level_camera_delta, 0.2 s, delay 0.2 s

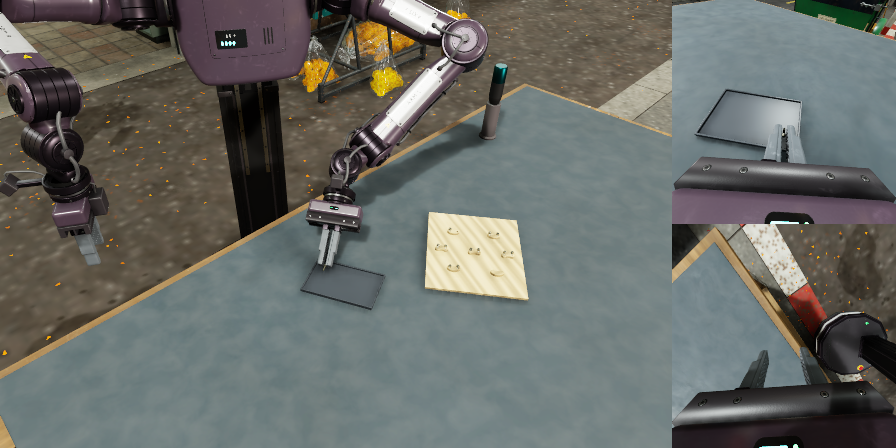R -426 617 686, 0 100 0, -23 0 97, 44. L -26 751 795, -20 58 -79, -97 0 25, 6. Base. Camera 772, 0 64 77, 100 1 0

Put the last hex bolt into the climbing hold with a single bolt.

R500500500 L511452503505497507497 B500500500
